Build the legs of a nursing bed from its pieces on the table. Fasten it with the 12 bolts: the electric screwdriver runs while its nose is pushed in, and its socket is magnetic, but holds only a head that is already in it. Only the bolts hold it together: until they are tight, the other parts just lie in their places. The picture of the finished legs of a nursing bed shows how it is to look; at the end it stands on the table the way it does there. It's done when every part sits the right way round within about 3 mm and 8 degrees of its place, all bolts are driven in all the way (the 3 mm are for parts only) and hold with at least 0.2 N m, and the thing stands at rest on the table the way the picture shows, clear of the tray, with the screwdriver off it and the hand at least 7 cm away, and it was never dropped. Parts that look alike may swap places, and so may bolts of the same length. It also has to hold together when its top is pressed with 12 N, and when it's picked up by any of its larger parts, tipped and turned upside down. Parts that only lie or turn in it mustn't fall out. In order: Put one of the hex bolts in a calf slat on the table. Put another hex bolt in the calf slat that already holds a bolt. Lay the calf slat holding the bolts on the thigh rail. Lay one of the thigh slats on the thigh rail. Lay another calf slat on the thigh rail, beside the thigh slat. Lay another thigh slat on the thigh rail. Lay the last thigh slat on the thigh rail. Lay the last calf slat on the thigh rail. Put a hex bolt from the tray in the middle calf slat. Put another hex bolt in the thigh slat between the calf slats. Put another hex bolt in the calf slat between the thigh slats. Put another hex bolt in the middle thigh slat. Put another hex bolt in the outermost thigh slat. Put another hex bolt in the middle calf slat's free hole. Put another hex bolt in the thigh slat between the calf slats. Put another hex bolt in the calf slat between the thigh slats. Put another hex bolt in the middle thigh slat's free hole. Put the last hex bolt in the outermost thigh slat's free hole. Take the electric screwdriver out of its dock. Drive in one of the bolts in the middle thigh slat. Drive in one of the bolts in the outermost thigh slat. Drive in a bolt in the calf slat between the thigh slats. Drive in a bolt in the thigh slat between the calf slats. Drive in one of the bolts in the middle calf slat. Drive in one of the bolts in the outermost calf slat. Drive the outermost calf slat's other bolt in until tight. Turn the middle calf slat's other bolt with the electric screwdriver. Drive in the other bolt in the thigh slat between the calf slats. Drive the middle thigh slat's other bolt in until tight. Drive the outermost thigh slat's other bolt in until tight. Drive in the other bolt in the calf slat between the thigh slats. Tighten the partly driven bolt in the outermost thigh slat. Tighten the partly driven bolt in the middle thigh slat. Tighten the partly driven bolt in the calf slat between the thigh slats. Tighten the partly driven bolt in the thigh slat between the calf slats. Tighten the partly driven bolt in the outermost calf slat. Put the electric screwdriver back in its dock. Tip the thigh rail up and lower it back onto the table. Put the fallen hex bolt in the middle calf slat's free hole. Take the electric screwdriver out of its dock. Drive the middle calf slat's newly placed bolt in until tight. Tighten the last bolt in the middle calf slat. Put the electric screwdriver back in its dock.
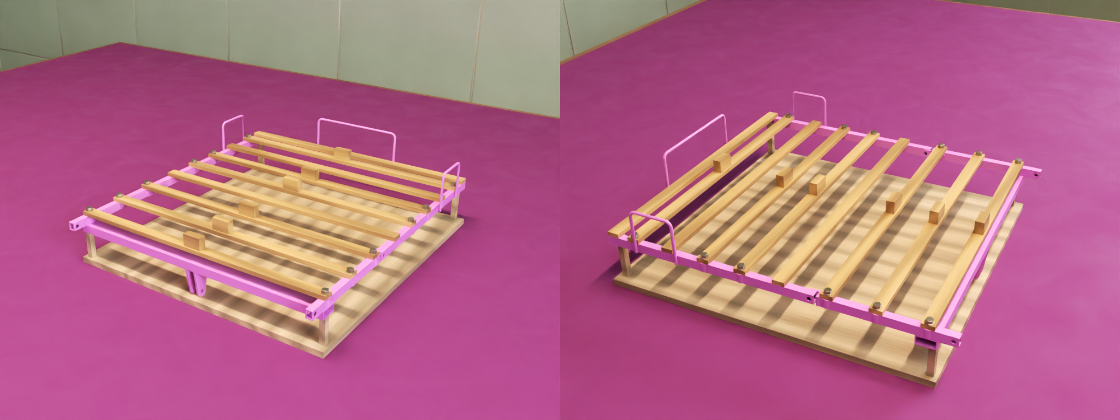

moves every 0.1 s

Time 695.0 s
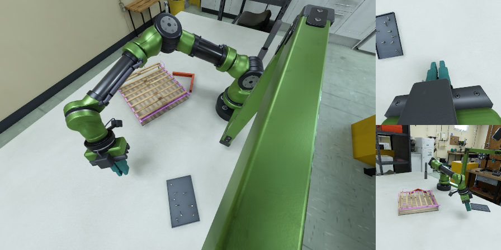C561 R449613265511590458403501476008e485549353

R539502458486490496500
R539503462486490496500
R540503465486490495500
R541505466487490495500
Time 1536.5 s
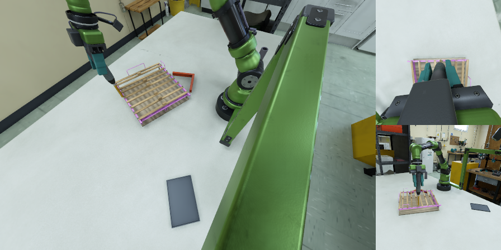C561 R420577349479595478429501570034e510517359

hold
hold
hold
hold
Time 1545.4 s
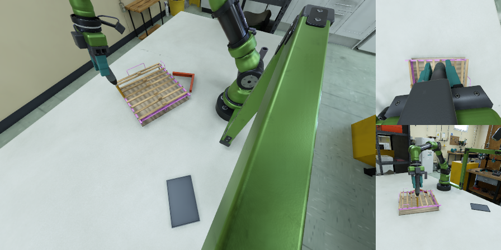C561 R421579351479595478428501569034e510517360

hold
R500505500
hold
hold
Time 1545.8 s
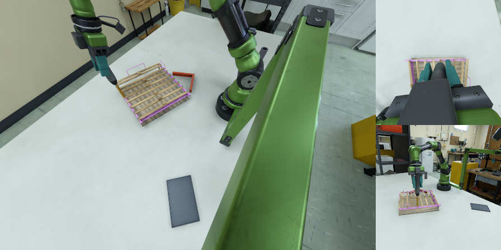C561 R421580351479595478428501569034e510517360

hold
hold
hold
hold
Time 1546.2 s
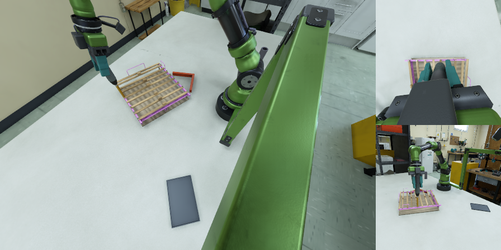C561 R421580351479595478428501569034e510517360

hold
hold
hold
R500505500
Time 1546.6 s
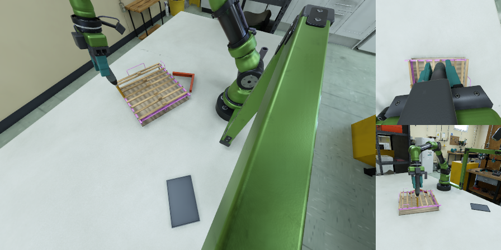C561 R421580351479595478428501569034e510517360

hold
hold
hold
hold
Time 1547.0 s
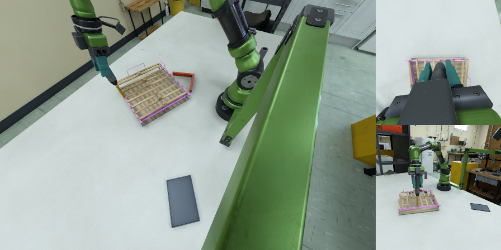C561 R421580351479595478428501569034e510517360

hold
hold
R500505500
hold
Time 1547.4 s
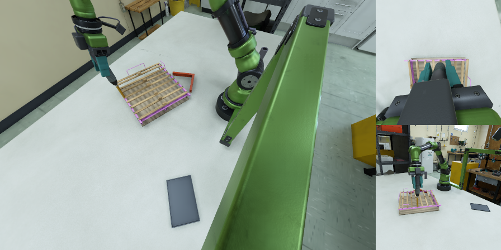C561 R421580351479595478428501569034e510517360

hold
hold
hold
hold
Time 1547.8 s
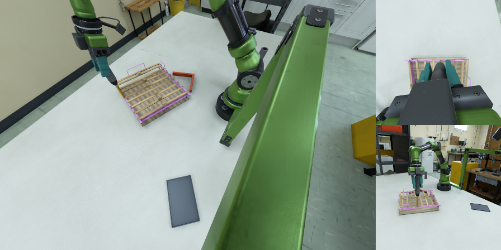C561 R421580351479595478428501569034e510517360

R500505500
hold
hold
hold
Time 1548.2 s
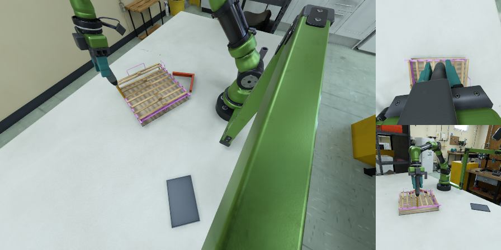C561 R421580351479595478428501569034e510517360

R500505500
hold
hold
hold
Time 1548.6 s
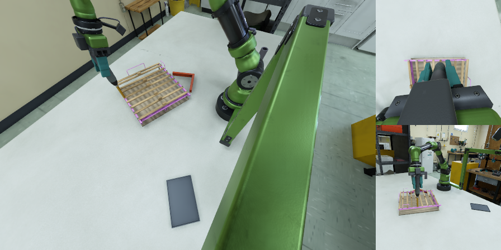C561 R421581351479595478428500569034e510517360

hold
hold
hold
hold
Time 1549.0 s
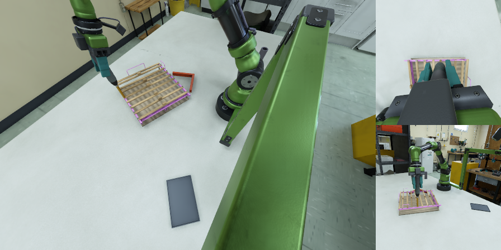C561 R421581351479595478428500569034e510517360

hold
hold
hold
R500503499500498500500
